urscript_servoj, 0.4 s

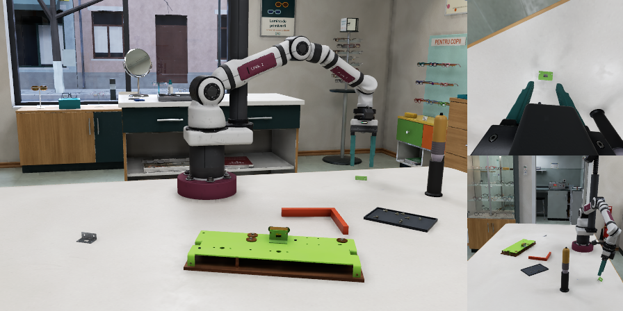R joints -99 61 59 -32 78 -74, -44 508 54, 17 -8 -98, 42 91 0, 47. Camera 1318 -231 385, -95 22 -20, 23 97 1
servoj([-1.7318, 1.0711, 1.0283, -0.5562, 1.3650, -1.2830])
rq_move(106)

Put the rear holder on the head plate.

servoj([-1.7294, 1.1163, 1.0301, -0.5406, 1.3050, -1.2636])
